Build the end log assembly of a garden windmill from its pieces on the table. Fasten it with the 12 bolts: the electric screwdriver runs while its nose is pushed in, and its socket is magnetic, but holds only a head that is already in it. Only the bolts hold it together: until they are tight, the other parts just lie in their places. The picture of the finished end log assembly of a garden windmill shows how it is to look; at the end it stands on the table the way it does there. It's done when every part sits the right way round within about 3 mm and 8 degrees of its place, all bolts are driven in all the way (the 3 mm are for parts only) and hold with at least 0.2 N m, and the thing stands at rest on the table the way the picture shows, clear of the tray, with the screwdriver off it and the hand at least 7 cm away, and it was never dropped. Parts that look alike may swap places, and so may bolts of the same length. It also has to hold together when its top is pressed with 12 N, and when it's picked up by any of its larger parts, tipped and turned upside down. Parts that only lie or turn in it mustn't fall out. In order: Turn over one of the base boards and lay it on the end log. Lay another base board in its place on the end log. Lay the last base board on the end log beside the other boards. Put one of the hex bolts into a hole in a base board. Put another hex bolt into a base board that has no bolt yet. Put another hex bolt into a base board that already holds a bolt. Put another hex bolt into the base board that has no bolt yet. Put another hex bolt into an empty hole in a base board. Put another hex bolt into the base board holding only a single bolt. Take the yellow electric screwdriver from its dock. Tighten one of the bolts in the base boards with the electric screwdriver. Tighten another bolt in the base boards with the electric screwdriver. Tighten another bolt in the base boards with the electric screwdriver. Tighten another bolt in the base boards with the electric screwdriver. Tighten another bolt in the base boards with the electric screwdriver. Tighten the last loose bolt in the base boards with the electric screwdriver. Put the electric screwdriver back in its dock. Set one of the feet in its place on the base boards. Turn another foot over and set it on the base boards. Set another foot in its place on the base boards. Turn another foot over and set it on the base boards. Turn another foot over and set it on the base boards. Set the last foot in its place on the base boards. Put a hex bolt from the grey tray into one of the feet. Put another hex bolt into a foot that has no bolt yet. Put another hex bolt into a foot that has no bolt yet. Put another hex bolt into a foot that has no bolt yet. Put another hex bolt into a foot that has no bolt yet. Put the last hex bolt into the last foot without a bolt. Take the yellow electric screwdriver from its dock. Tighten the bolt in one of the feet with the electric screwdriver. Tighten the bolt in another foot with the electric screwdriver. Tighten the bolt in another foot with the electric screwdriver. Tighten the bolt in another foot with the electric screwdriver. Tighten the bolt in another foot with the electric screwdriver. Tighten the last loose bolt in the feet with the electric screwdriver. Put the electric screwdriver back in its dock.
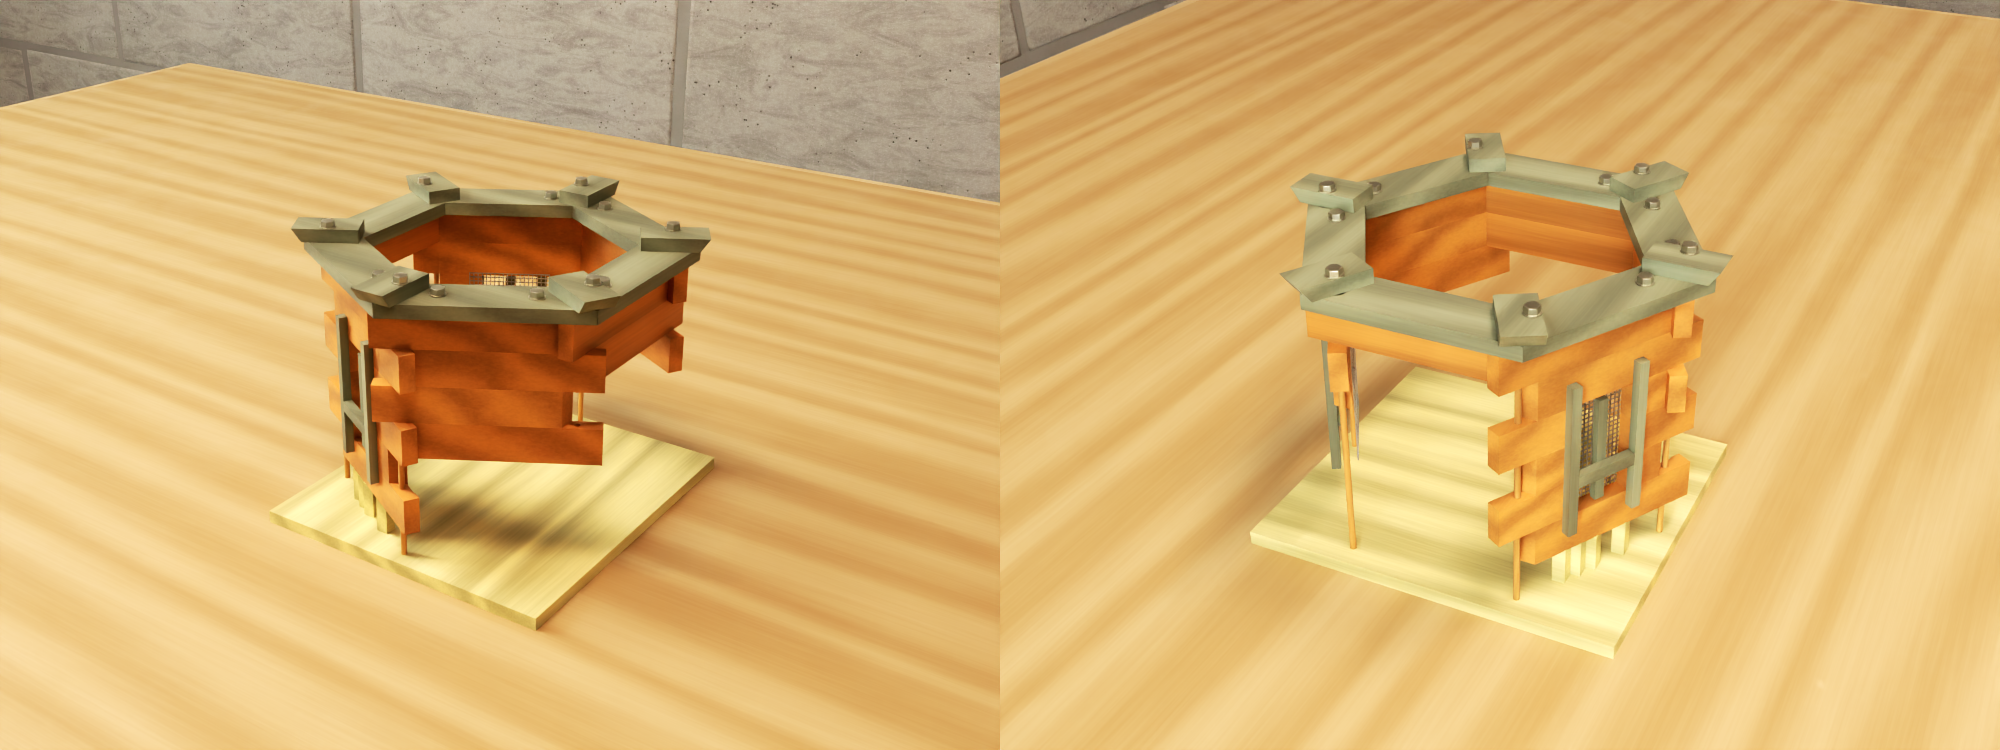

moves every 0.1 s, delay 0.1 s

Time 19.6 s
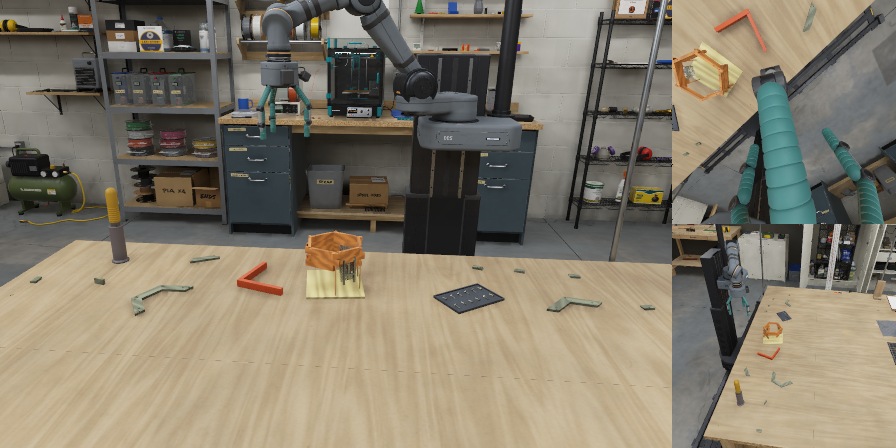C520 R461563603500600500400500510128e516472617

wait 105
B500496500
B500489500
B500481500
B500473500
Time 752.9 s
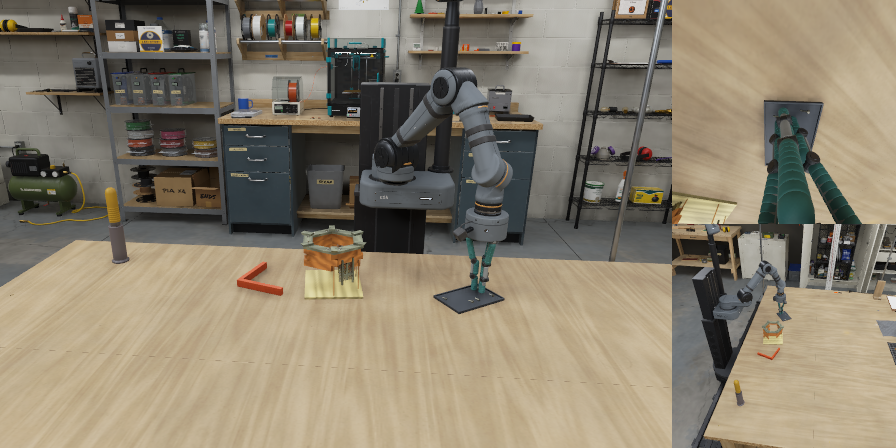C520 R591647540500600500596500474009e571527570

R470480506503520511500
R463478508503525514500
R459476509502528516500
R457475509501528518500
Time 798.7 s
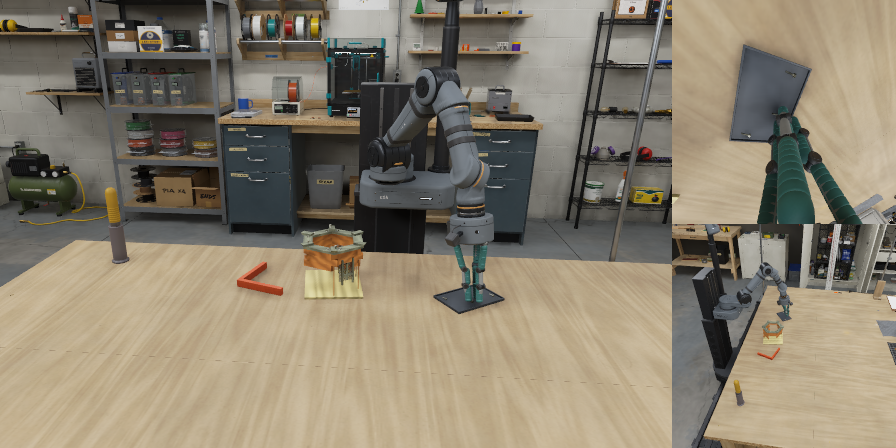C520 R584646524509598484600490499014e561527568

hold
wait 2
R500501500
R500502501500500501500
hold
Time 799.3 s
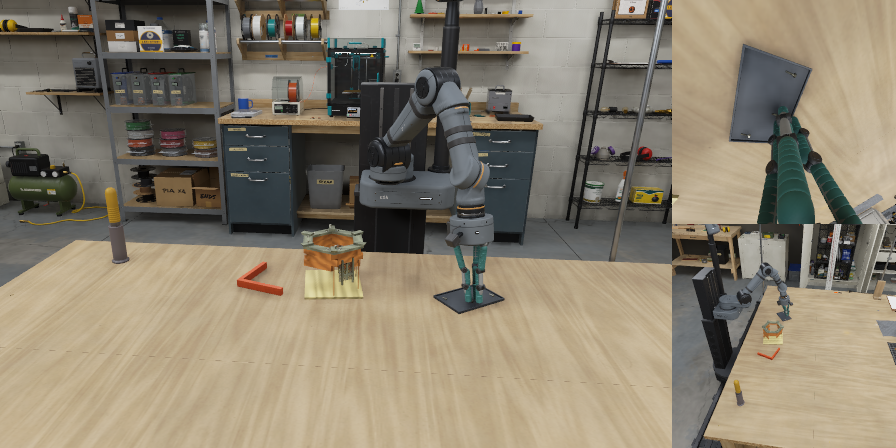C520 R584647524509598484600491499014e561527568

R500502500
hold
R499502499
R500502500
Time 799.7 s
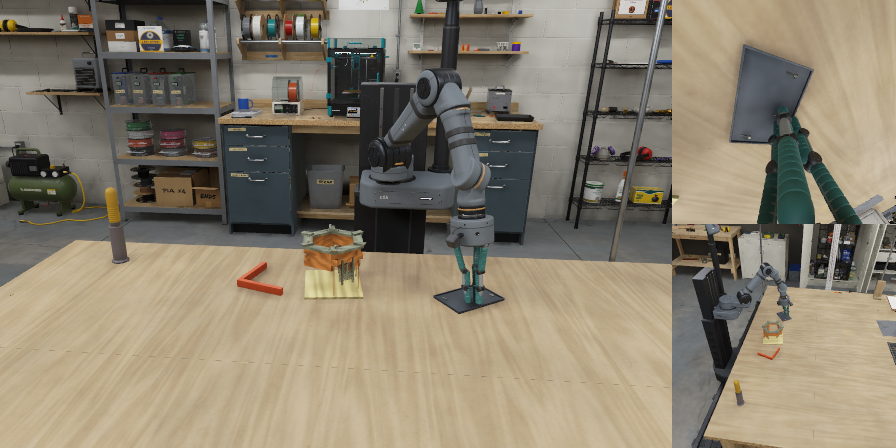C520 R584647525509598484600491499014e562527567

R500502500
hold
R500501500
R500502500
R500503500
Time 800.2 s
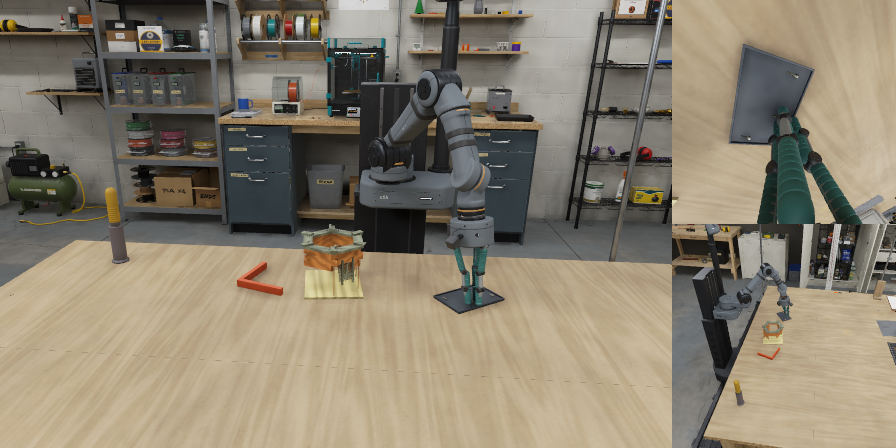C520 R584648524509598484600491499014e562528567

R500500500
hold
hold
hold
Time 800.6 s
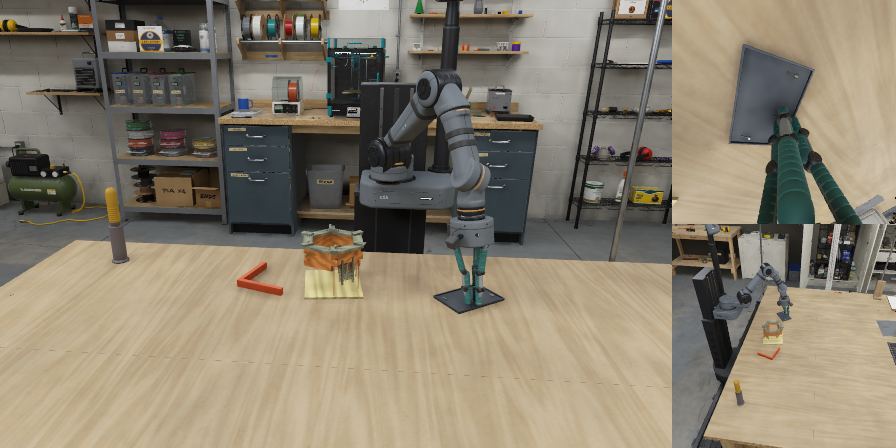C520 R584648524509598484600491499014e562528567

hold
hold
R500500500500500500495
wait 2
R500500499500500500497
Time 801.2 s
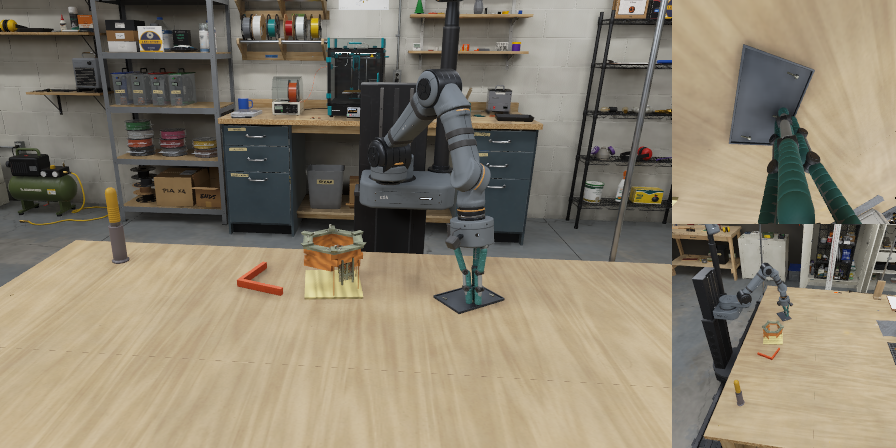C520 R584648525509598484600491499010e562528567

hold
R500500500
hold
hold
hold
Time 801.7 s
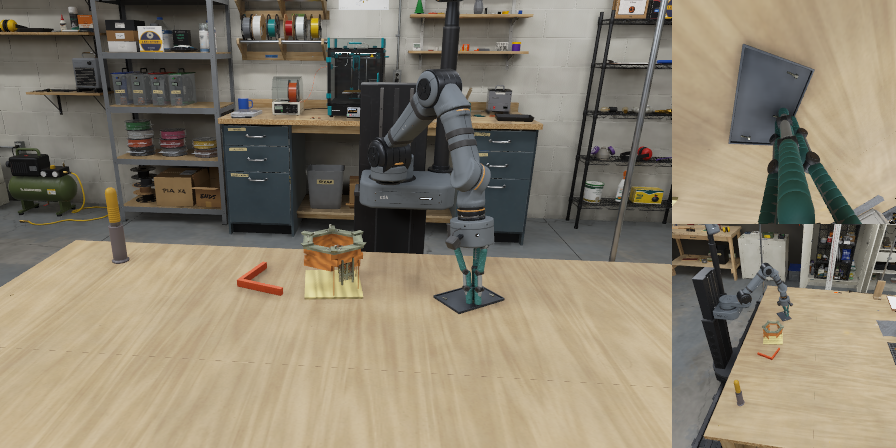C520 R584648524509598484600491499008e562528567

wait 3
R500499500
R500498500
R500496500
R498493501500502501500
R491488502502509504500
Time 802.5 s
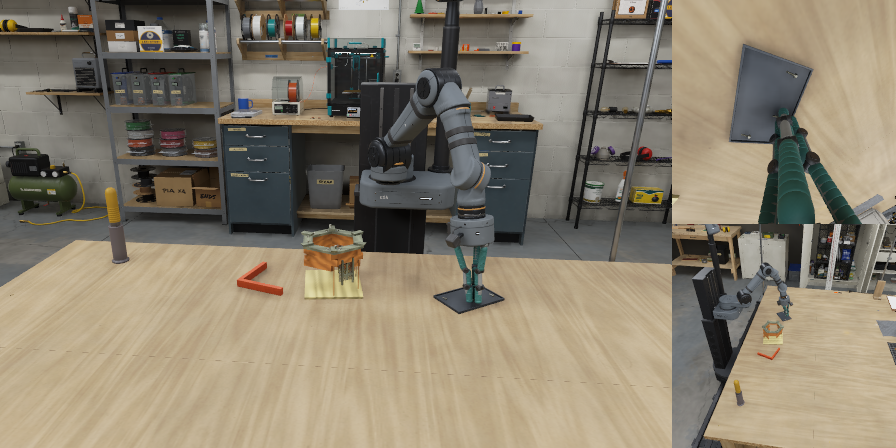C520 R584647524508598484600491499008e562527568

R483484502504517508500
R476483502504523511500
R473483503503526514500
R471483504501527515500
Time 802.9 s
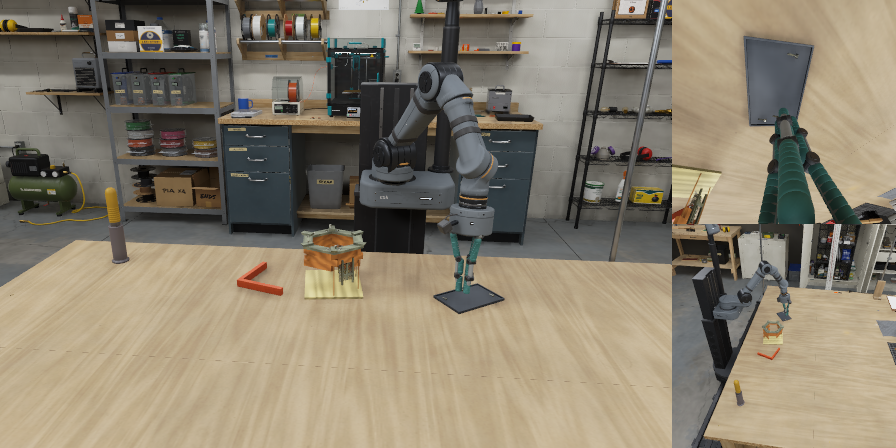C520 R576640526493599489596504472008e563524570

R471482504500527516500
R472481505499527517500
R472481505497527517500
R472481506495526517500
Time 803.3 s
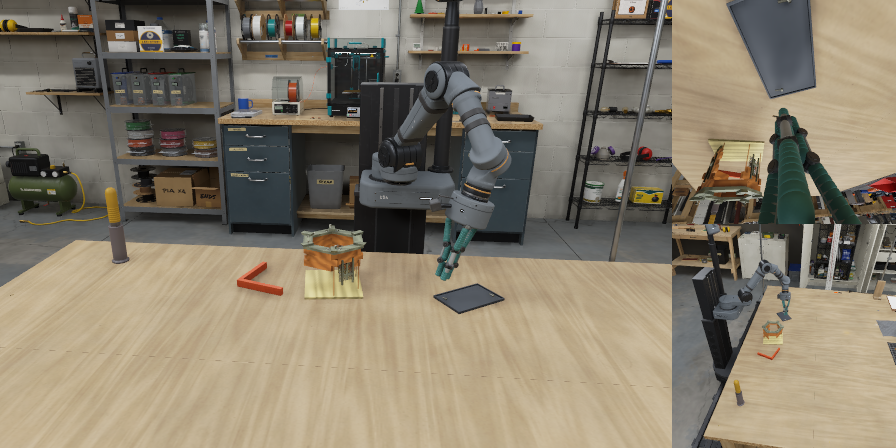C520 R564632528468595497575523437008e567523570

R471480507494525518500
R471479507493525519500
R473479506491524519500
R474479506490523519500
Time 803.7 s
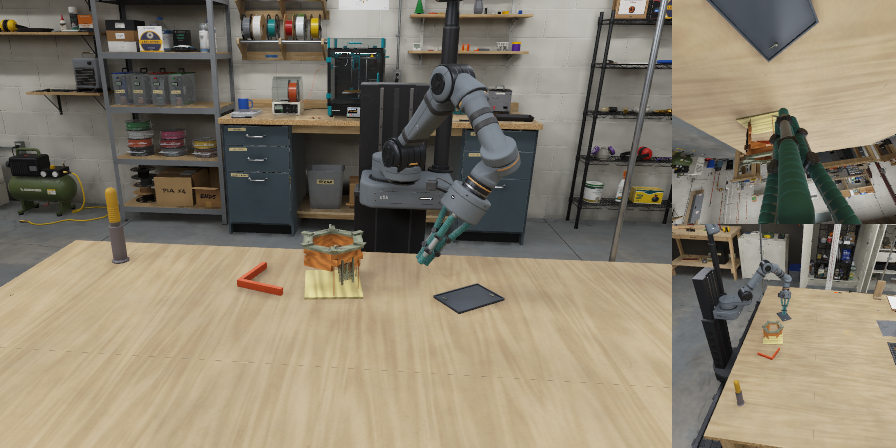C520 R551623531445584505539531413008e570525569

R473479507489522520500
R473480508488521521500
R475480508487519521500
R476479508486518521500
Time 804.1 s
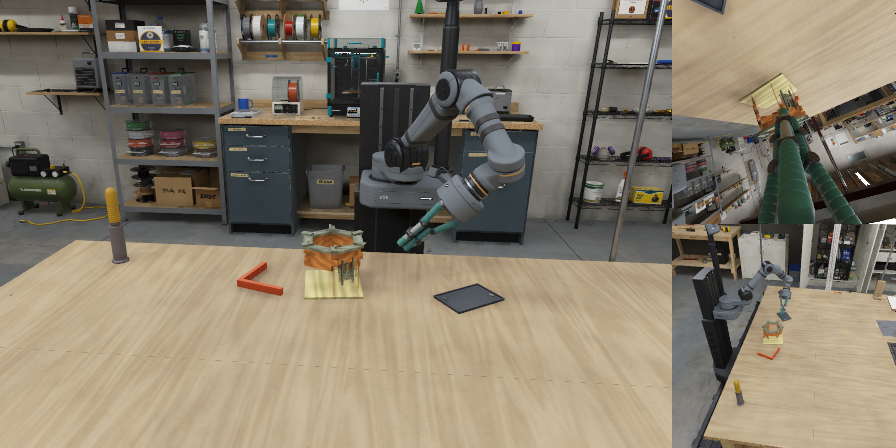C520 R540614534427567513501520402008e573528566

R476479509484517522500
R476480509484516522500
R477481508483514522500
R477483508483512522500
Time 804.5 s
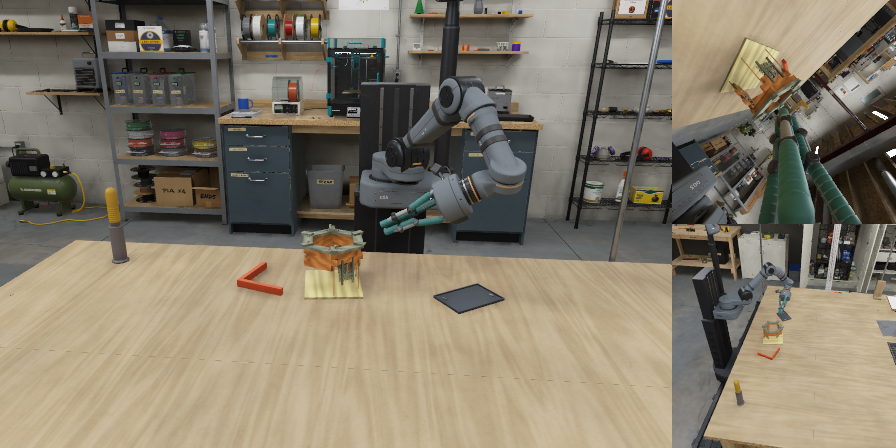C520 R529605538413545520474494404008e575532563

R478484509484510522500
R481487508485508520500
R485490506487506516500
R488492505491504512500
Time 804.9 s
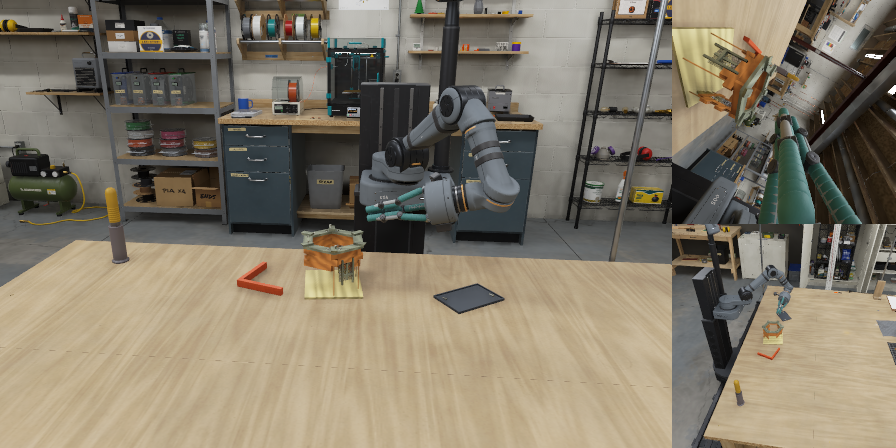C520 R521599541406523525468463413008e575537559

R491495503494503508500
R496498502497502504500
R499499500499500502500
hold
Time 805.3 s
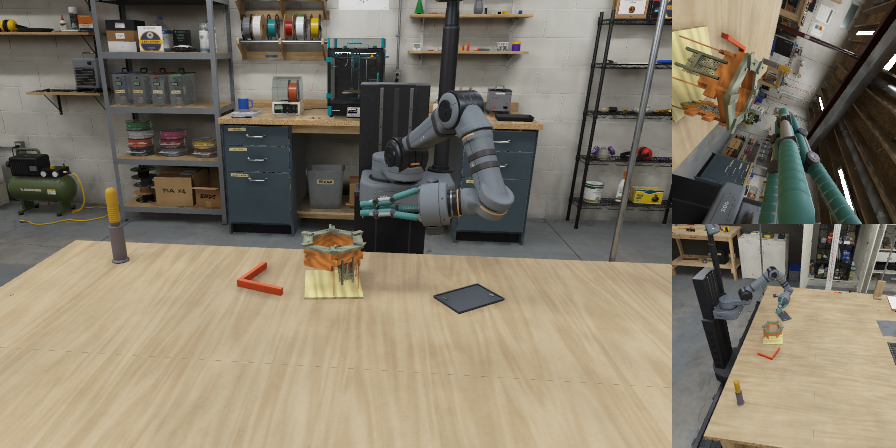C520 R518597543405516527469453418008e574539556

hold
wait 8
R500501500
R500505500501500501500
R500509501501500503500
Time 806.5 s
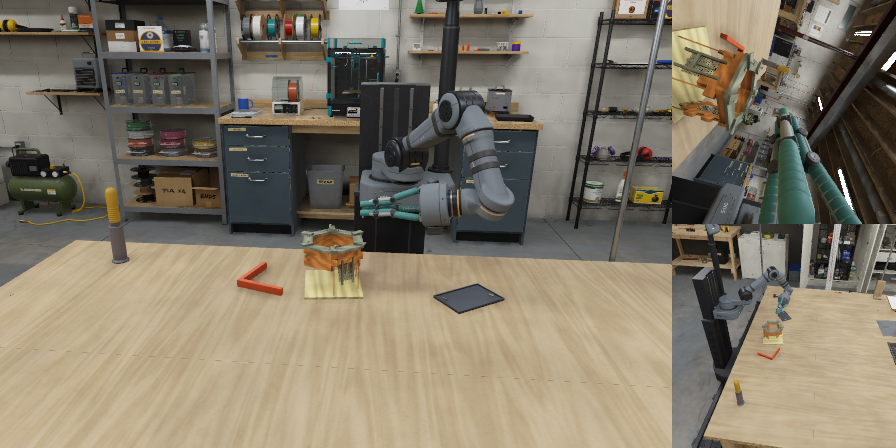C520 R518597543405515527469452418008e574539556

R500511501501500505500
R500512500501500506500
R499513499502500505500
R499513500502500505500
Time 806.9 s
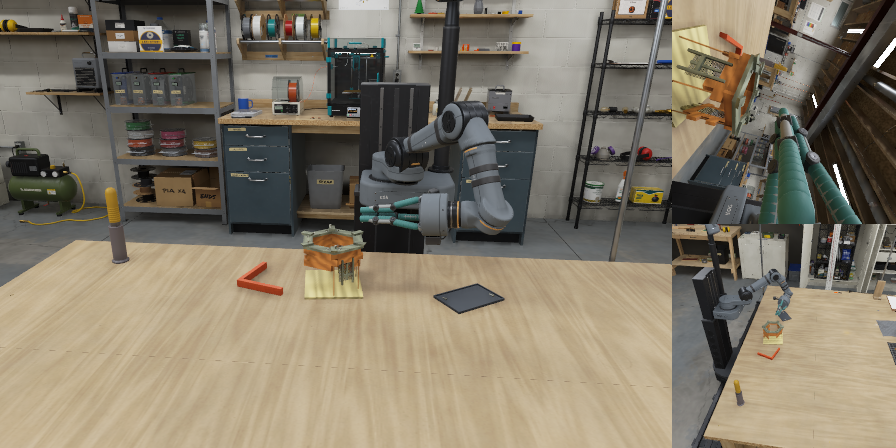C520 R518602543404508527472452417008e576546553

R500512500501500505500
R500512501501500505500
R500512501501499503500
R499512500
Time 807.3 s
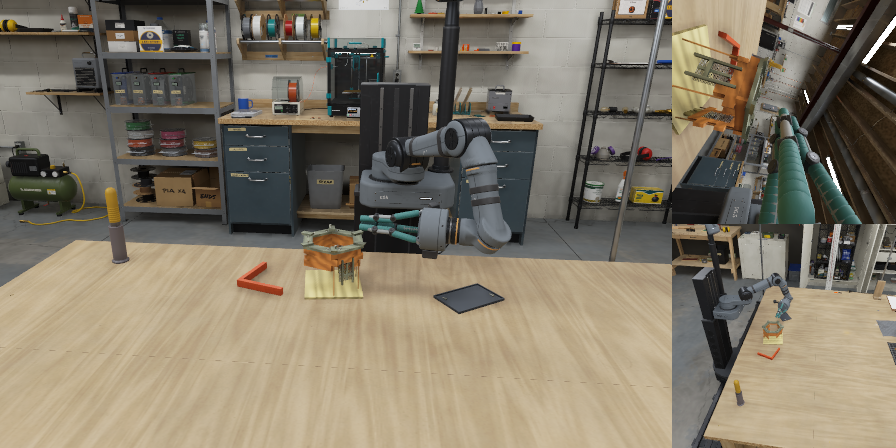C520 R517607543404500528476452416008e578556549

R500510500500500500500
R500508500
R500507499
R500505499
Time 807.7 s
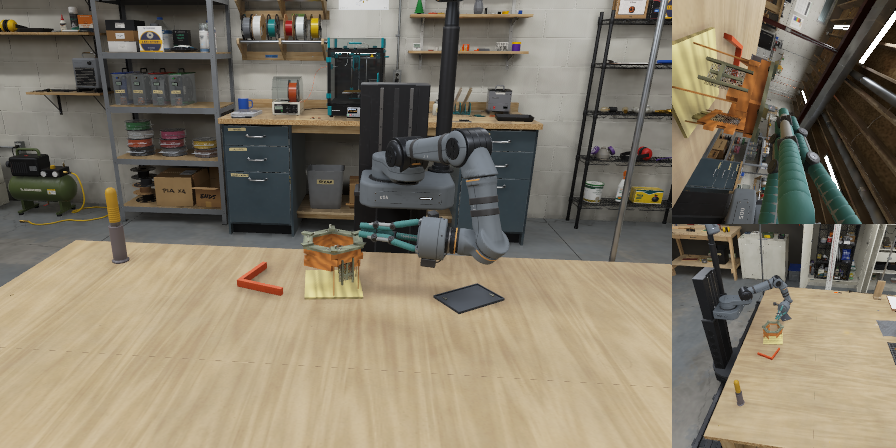C520 R517612543404498527477452415008e578560548

R500503500500500500500
hold
hold
hold
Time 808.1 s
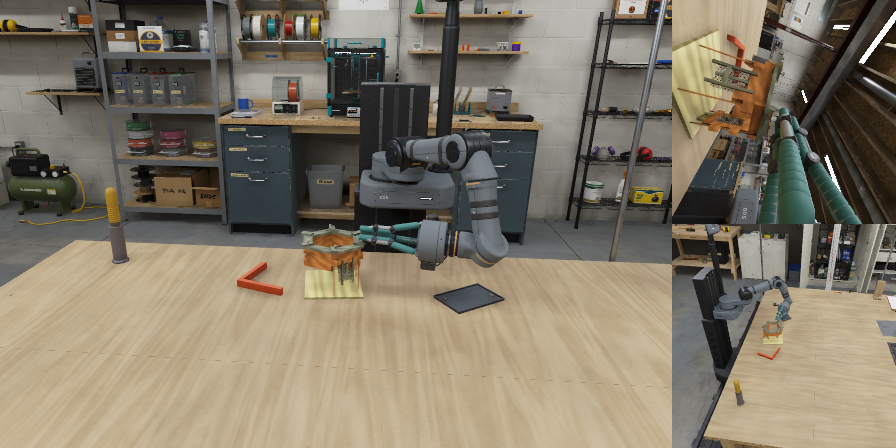C520 R517613543404498527477452415008e578562548

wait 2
R500501500
hold
R500501499
R500501499
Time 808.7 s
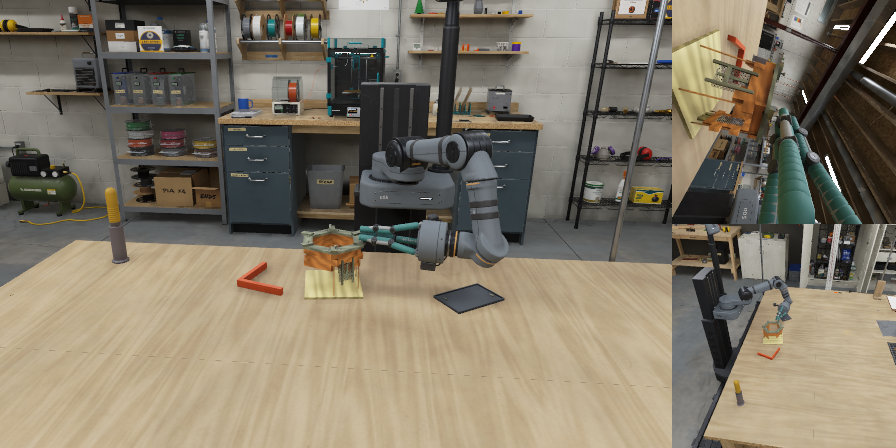C520 R517613543404498527477452415008e578562548

R500502500
hold
R500501500
R500501500
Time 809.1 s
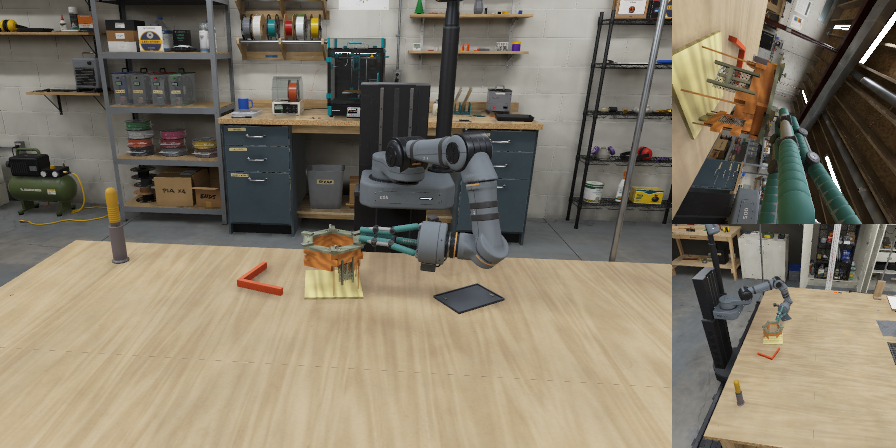C520 R517614543404498527477452415008e578563548

hold
R500501500
R500501500
R500501500
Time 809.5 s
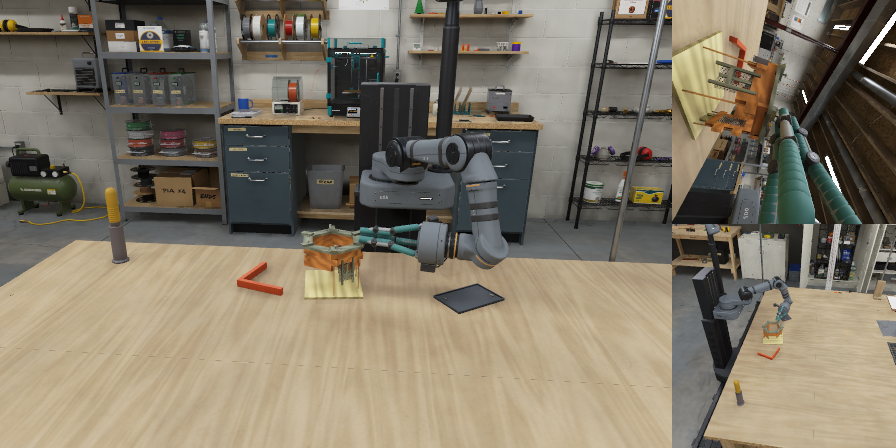C520 R517614543404499527477452415008e578563547

R500502500
hold
R500501501
hold
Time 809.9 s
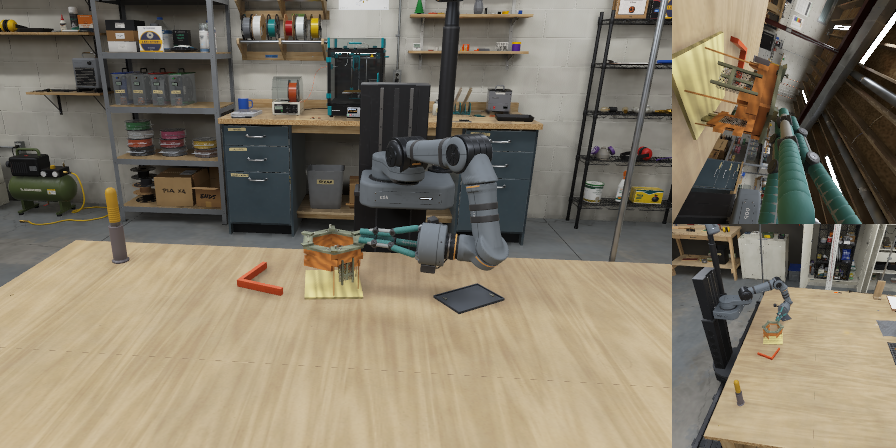C520 R517615543404498527477452415008e578564547

hold
hold
hold
hold
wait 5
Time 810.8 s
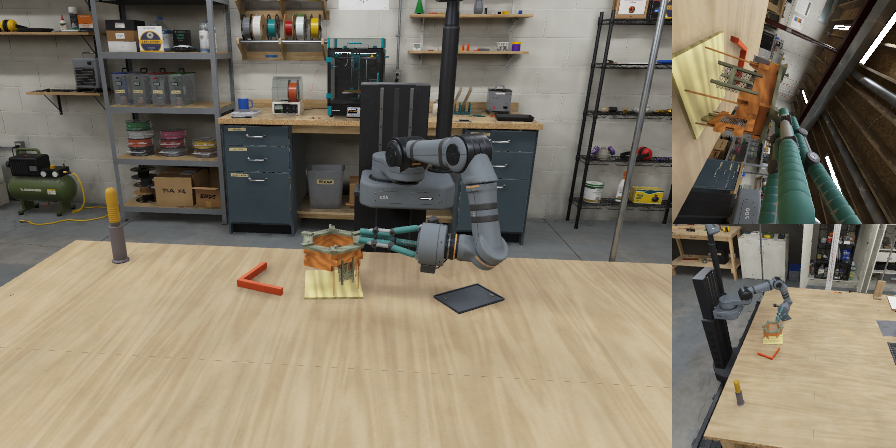C520 R517615543404499527477452415008e578563547

hold
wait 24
R500499500500500500505
hold
hold
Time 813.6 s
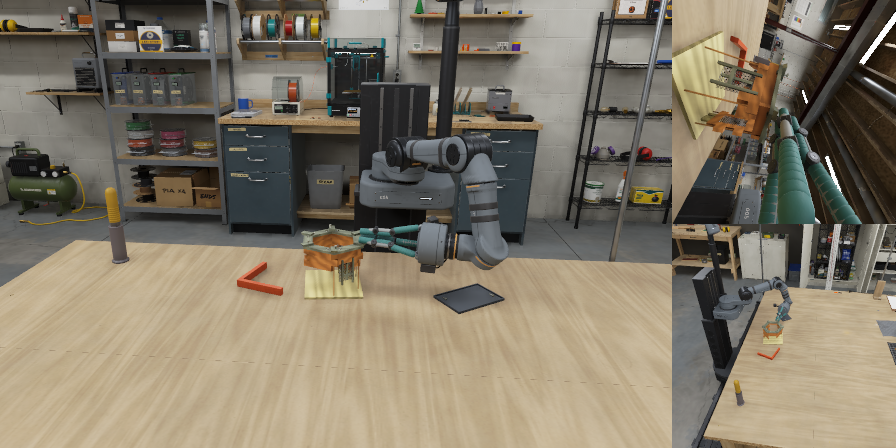C520 R517615543404499527477452415012e578563547

hold
hold
R501499500
R501498500
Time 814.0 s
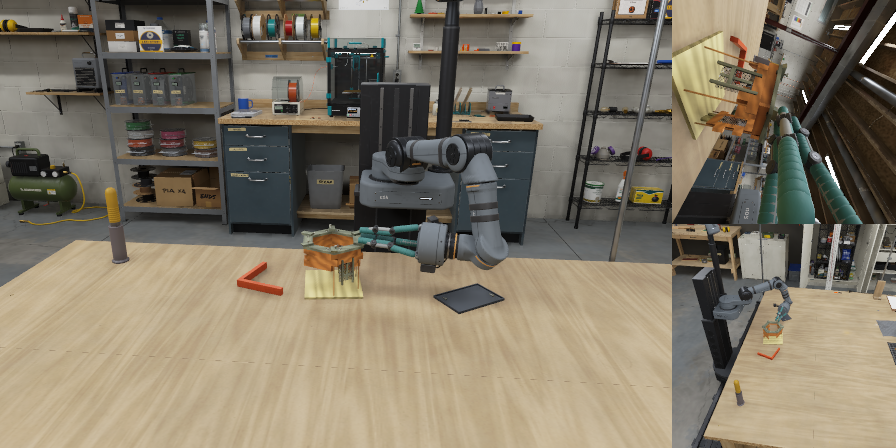C520 R517615543404499527477452415014e578563547

R501497499
R502497499
R503494499500500499500
R503491499499500498500
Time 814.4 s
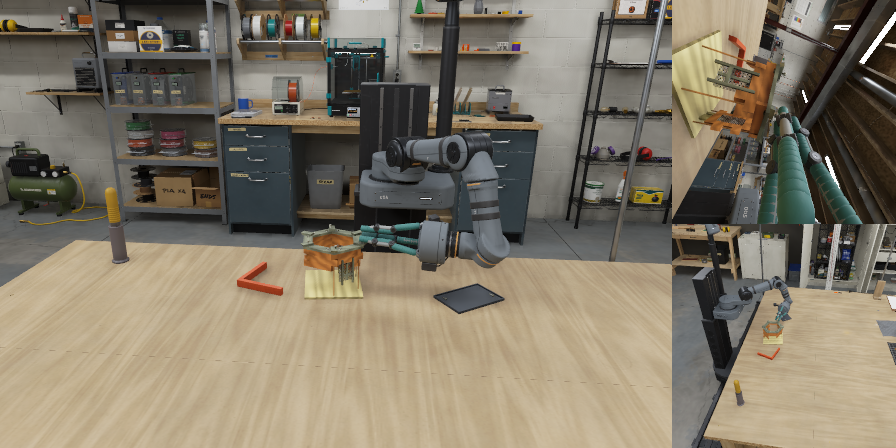C520 R518613543404499527477452415014e579562548

R503487499498500494500
R503485499497500490500
R502482500496500486500
R502481500496500484500
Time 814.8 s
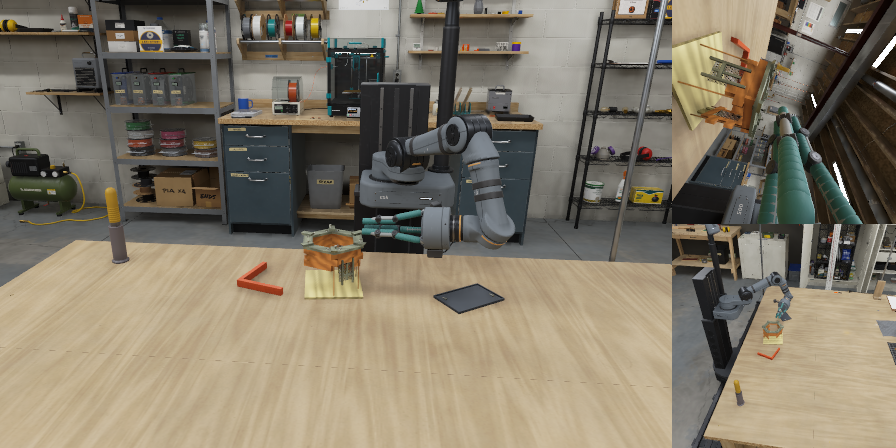C520 R519608542404511527472452417014e578552551

R508487499501499483500
R518496496509497483500
R528504494516494482500
R532510494519491480500
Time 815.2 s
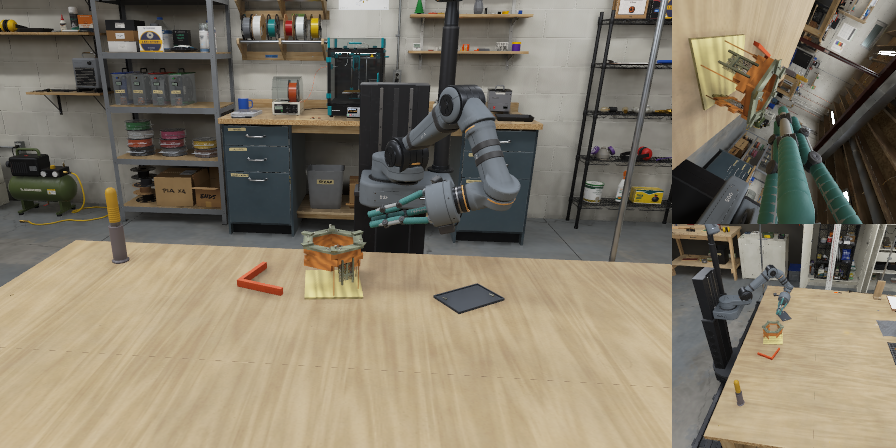C520 R525603541409534525463466413014e575536559

R533514496520488479500
R533517496520486478500
R535518495519485478500
R535519495518484478500
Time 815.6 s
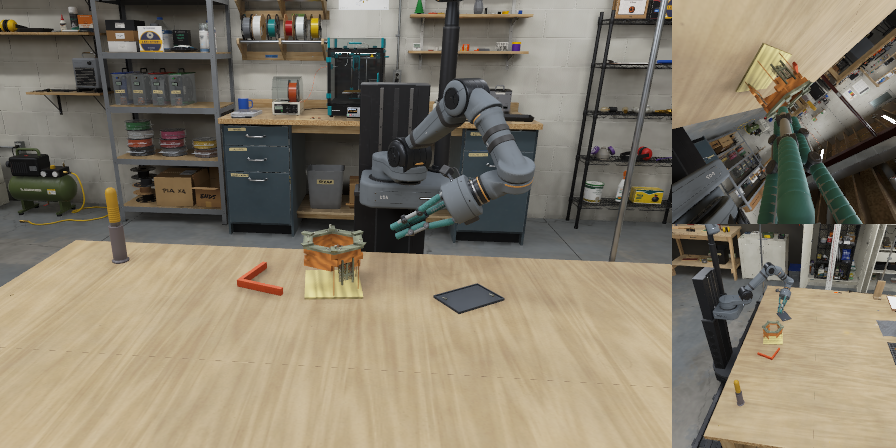C520 R540610539419555522476504403014e578533563

R535519495516483478500
R535520495515481478500
R536520495514480479500
R537520496513479479500
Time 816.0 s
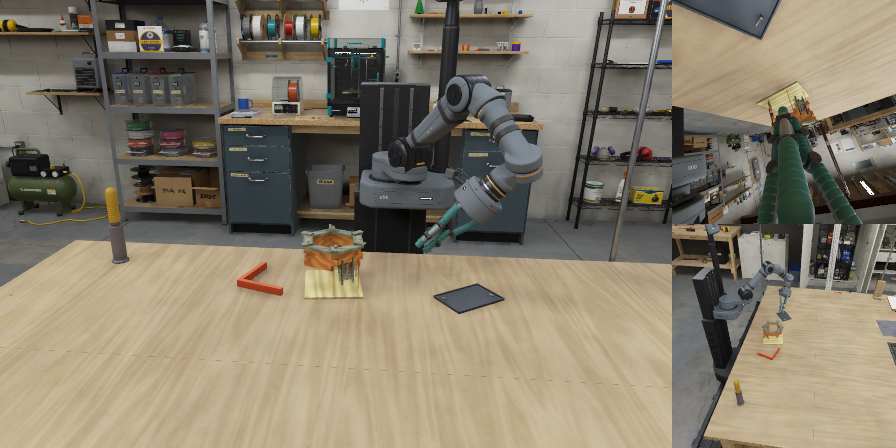C520 R555618537435574518509531405014e580531565

R537519497512478479500
R537518497510477479500
R538518497508476480500
R538519497507475480500
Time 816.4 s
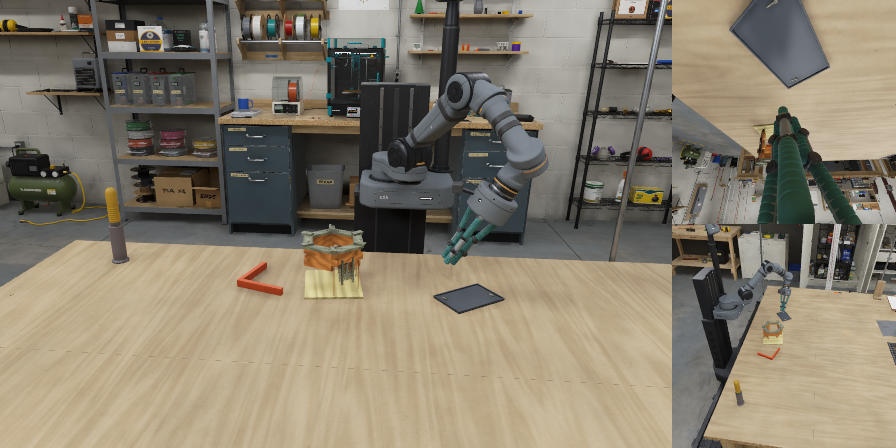C520 R572626535454588512550537421014e580529567

R539519499506474481500
R540518499504473481500
R540517500503473481500
R539517500501474482500
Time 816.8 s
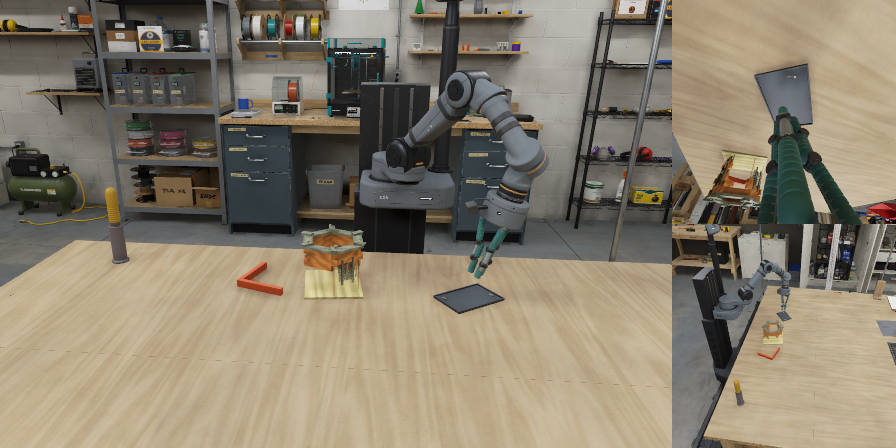C520 R589635534476597506584523452014e581528569

R534515500500477484500
R528511500499480487500
R520509500499485490500
R513509501499491494500
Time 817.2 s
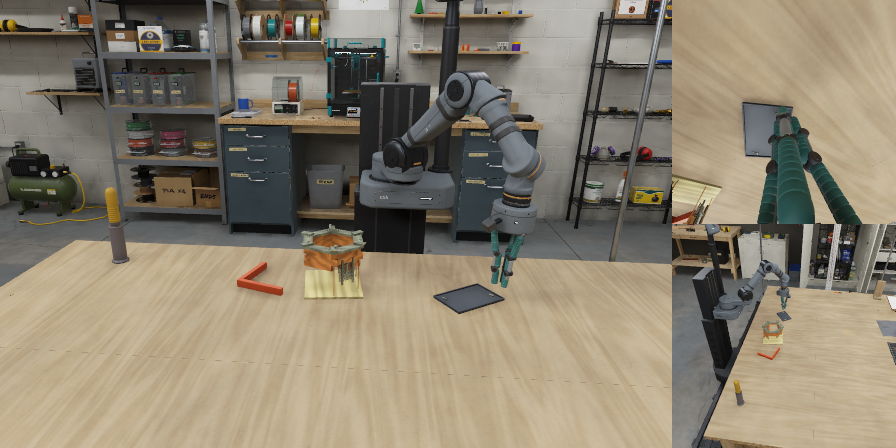C520 R604640534496600500598504483014e580528570

R506507501499496497500
hold
R500500500500500499500
hold
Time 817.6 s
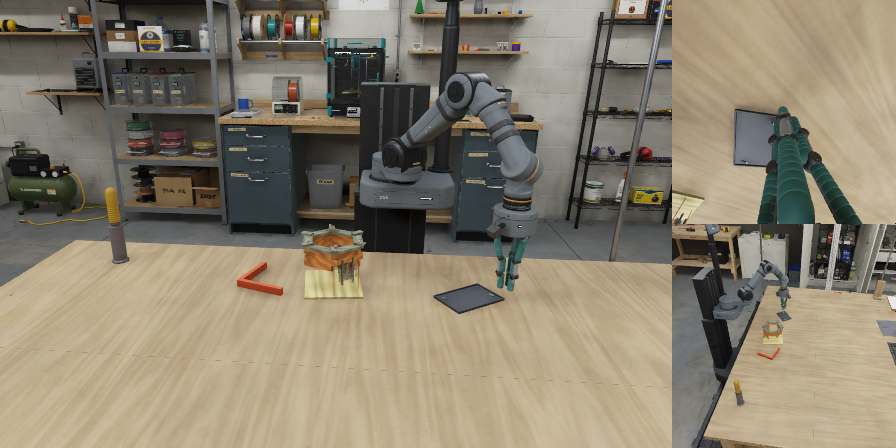C520 R606642534500600499599500488014e580529570

hold
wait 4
R499501500
R497503500
R496504500501500500500
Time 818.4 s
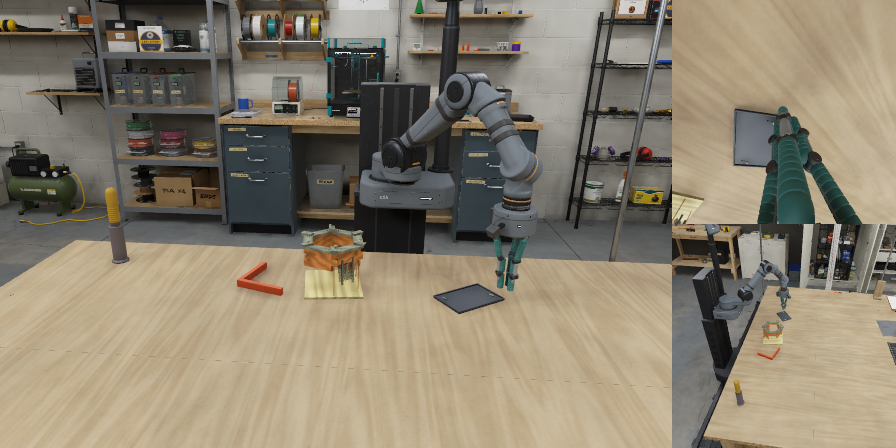C520 R606643534500600499599500488014e580529570

R496505500
R496504500
R496504500
R497503500
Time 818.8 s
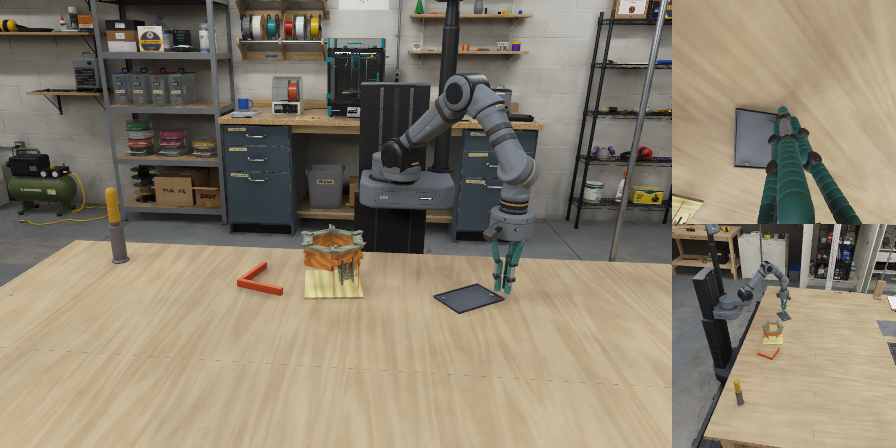C520 R604644534500600500599500488014e579530568

R498503500
R499503500
R500503500
R500503500
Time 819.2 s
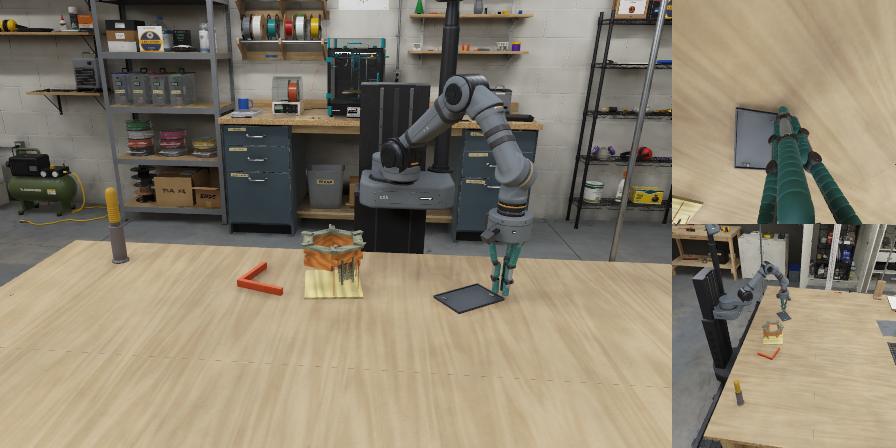C520 R603646534500600500599500488014e579530568

R501502500
R501502500499501500500
hold
R500502500500500500500
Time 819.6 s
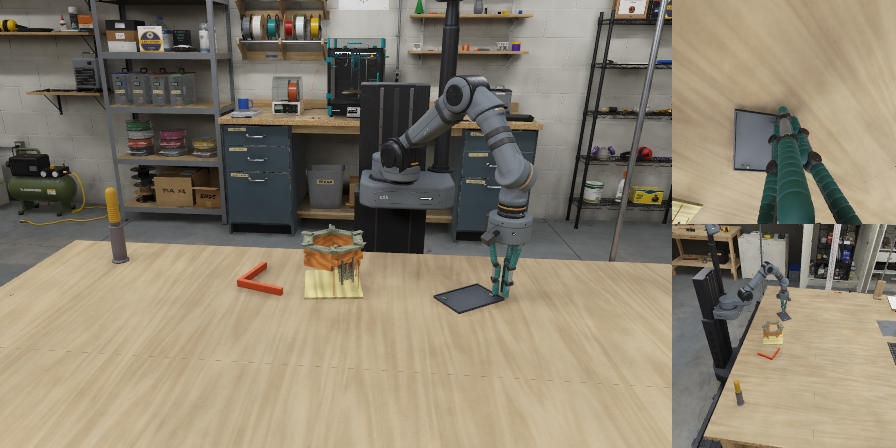C520 R603647534500600500599500488014e580531568

R500500500
hold
hold
hold
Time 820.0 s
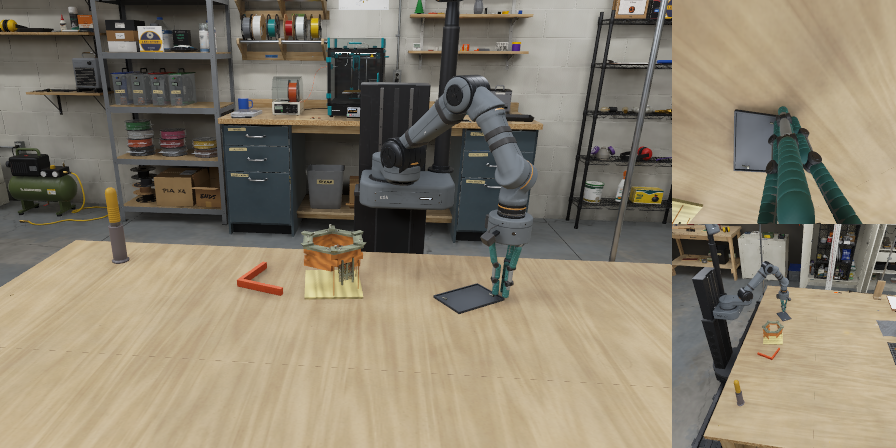C520 R604647534500600500599500488014e580531568

hold
hold
hold
R500501499
R499502500500501500500
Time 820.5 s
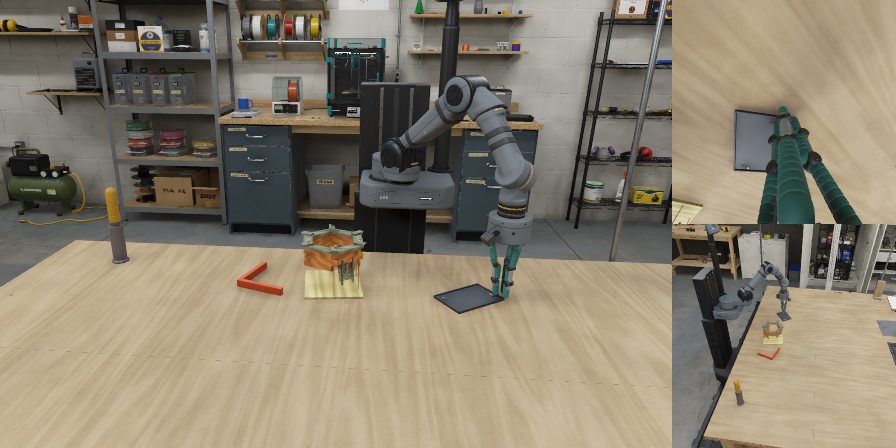C520 R604647534500600500599500488014e580531568

R497502500500504500500
R494501500500508500500
R493501500500509500500
R493502500500509500500
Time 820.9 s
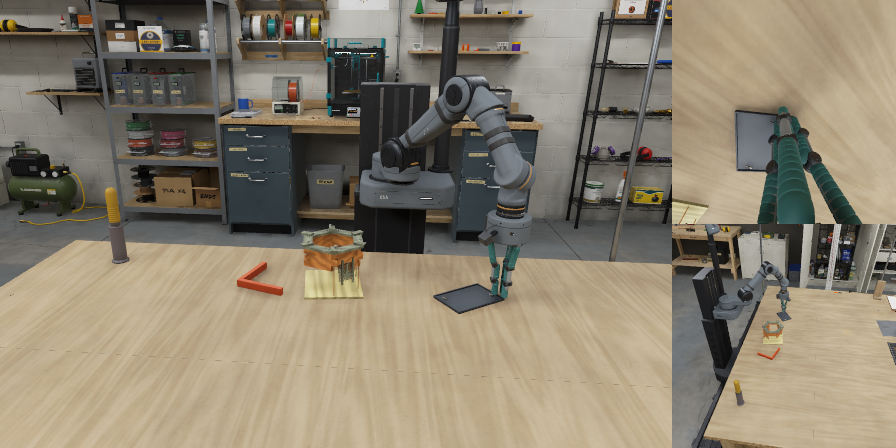C520 R602647534500600499598500482013e579531568

R493501500500509500500
R493501500500509500500
R493501500501509500500
R493501501501509500500
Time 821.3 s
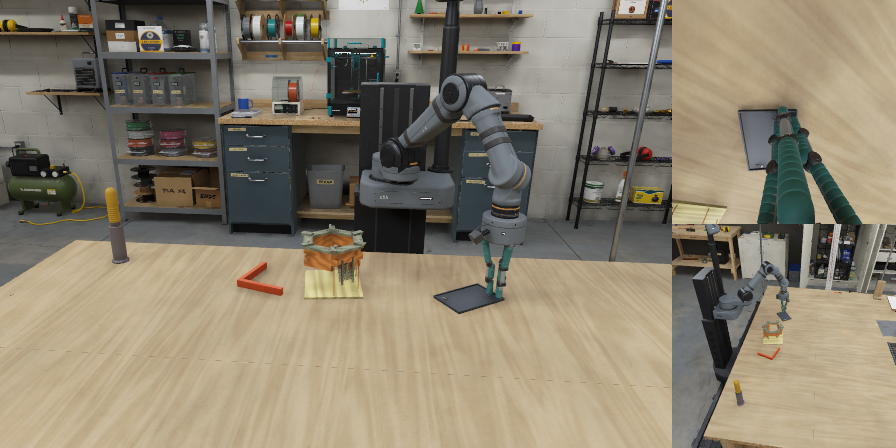C520 R599647533500600499595500469013e577530567

R493501501500509500500
R494501500500508500500
R497499500500505500500
R499497500
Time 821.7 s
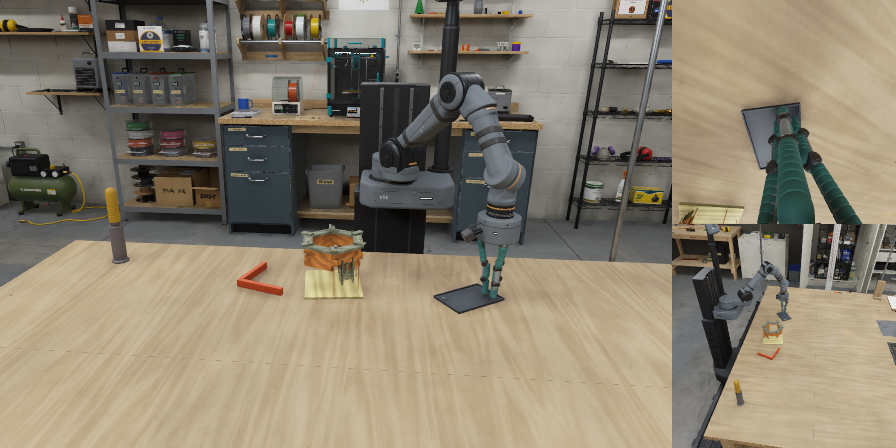C520 R597647534500600500590500457013e576529567

R500495499
R502494499
R507493499
R511493500
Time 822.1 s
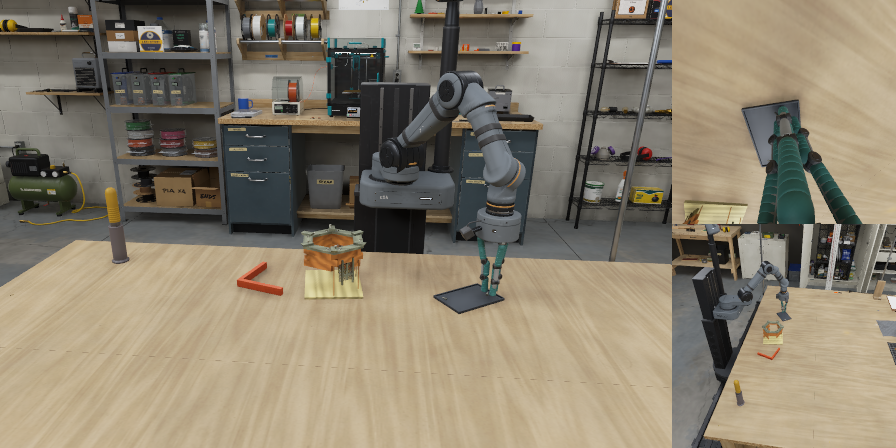C520 R597645534500600500589500455014e575528568

R511495501
R508498500
hold
hold
